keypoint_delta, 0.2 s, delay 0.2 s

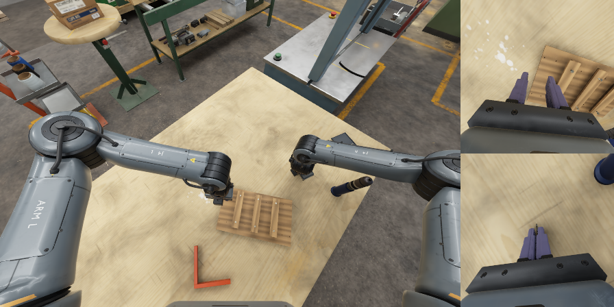R 347 710 250, 39 90 18, 41 0 -91, 6. L -37 646 117, 1 100 -1, 100 -1 -9, 38. Base. Head 0 64. Camera 727, 0 90 44, 100 0 0

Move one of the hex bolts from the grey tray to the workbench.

R500501500496500510504500490 L500500500 E501500
